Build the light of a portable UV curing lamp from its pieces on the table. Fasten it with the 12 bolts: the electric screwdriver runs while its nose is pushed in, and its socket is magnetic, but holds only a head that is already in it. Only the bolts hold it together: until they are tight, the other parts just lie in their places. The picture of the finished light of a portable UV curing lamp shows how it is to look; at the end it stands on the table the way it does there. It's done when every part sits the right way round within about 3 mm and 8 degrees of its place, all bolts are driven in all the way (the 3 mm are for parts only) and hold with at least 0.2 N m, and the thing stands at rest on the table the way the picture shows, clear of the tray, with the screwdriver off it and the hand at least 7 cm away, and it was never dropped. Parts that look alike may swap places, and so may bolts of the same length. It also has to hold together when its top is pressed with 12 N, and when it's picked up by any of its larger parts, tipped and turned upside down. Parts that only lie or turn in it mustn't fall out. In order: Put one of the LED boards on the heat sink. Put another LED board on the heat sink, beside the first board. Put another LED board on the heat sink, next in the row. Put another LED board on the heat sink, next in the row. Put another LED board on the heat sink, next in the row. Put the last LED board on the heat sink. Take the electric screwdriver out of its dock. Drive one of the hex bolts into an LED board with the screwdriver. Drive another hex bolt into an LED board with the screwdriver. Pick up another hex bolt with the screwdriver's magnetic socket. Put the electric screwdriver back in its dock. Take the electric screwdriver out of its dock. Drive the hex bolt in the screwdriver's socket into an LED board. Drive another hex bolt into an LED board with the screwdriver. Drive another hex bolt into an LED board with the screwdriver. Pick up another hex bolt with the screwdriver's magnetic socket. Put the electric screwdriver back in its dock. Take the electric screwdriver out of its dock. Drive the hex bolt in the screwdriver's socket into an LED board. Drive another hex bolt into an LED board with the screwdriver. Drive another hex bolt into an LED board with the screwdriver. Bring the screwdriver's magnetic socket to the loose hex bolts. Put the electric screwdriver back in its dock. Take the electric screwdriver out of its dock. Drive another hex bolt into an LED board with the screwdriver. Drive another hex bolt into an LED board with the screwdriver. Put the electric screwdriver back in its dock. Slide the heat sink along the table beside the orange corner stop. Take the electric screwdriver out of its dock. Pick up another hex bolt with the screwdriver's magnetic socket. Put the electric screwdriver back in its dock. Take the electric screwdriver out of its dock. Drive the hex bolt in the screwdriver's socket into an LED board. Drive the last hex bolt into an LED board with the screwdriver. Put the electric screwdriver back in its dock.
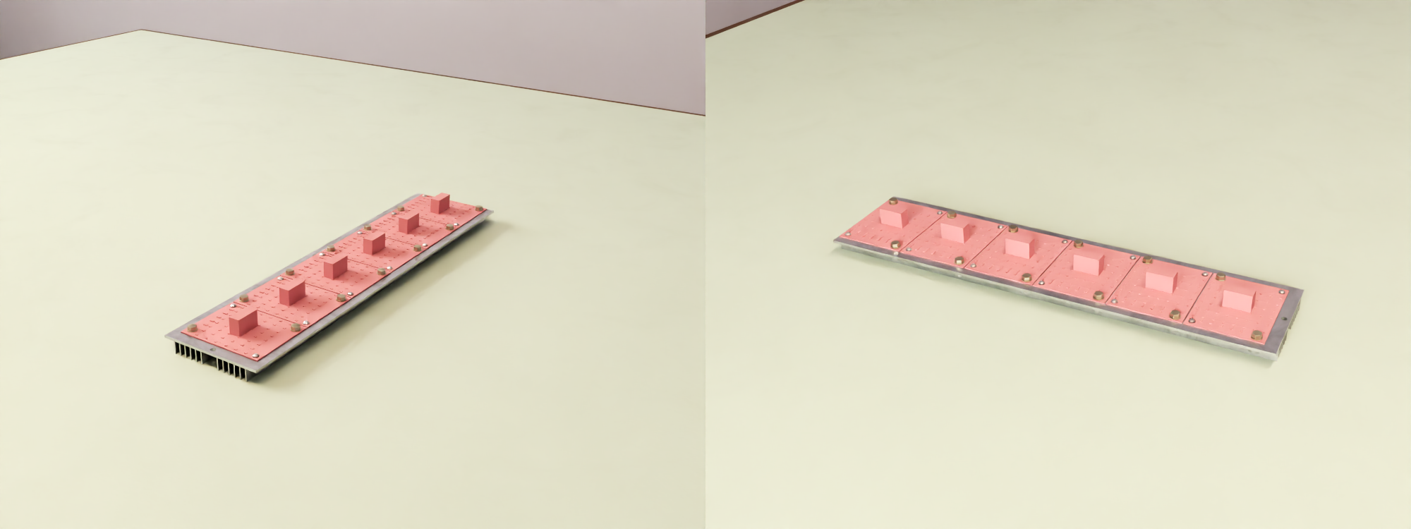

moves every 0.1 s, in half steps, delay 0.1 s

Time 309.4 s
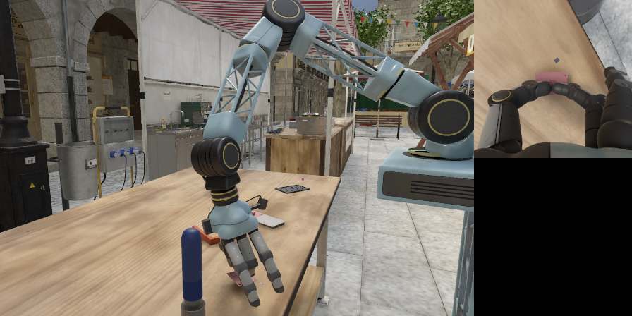C509 R503594419521598502545492411000t500485658i530599674m500509660r470602673e531442485

Ri500496502r500497501
Rr500497501
Rr500496501
Rr500496502
hold
Rr500498501
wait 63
R500498500
R502496501
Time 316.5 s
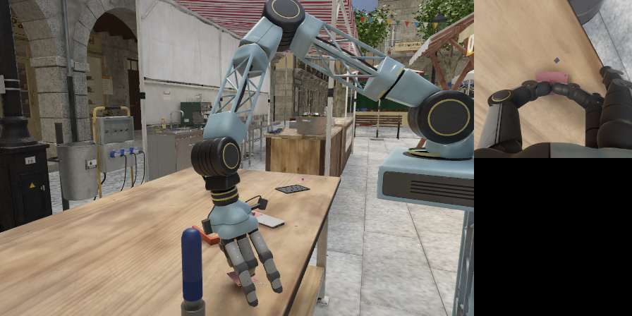C509 R503594419521598502545492411000t500485658i530595676m500509660r470594676e531442485

R502490504
R503484509500498500500
R506478523500492500500
R509474544500484500500
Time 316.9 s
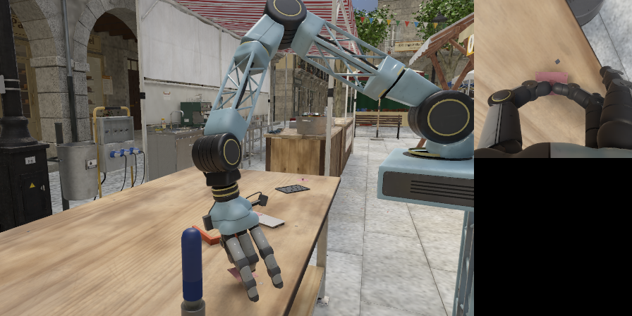C509 R504591421521598502546492411000t500485658i530595676m500509660r470594676e532440486

R514474566500476500500
R519480584500464500500
R522486591500456500500e534484558
R522490591501450498500
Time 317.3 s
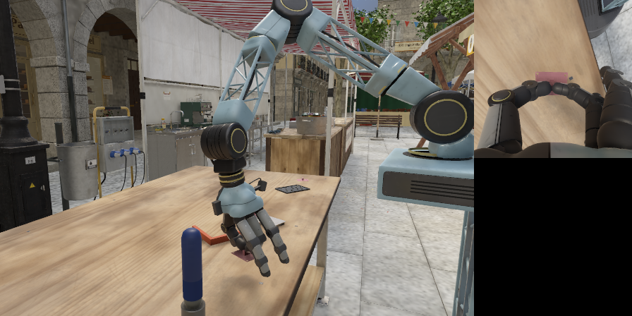C509 R507586436519598506564492424000t500485658i530595676m500509660r470594676e538435495

R522496594503448499500
R519500594502446501500
R517502598502446501500
R519502599502446501500e540488552
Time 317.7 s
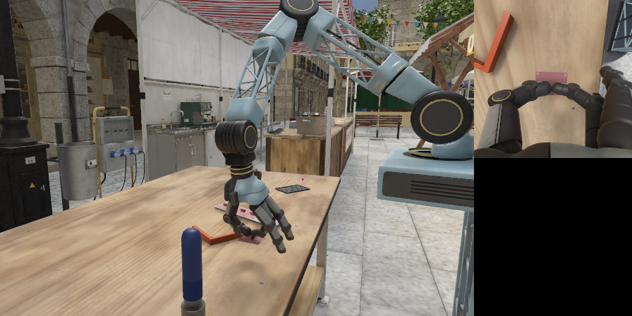C509 R511586456515598513589493455000t500485658i530595676m500509660r470594676e546432507

R520502597502446501500
R520498597502446501500
R521496595502446501500
R522498594500446500500
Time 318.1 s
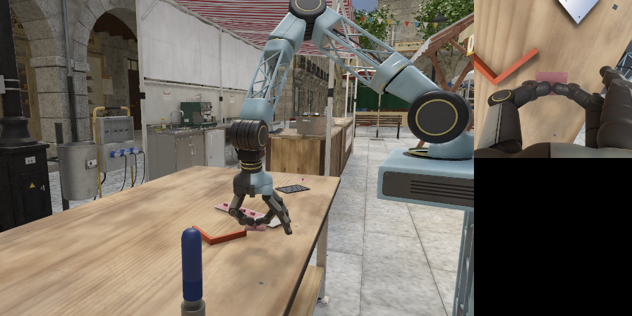C509 R515586478507598518600494494000t500485658i530595676m500509660r470594676e556428518

R522502594500446500500e558486550
R524504595502446501500
R526504596502448501500
R521506595501450503500e564492549
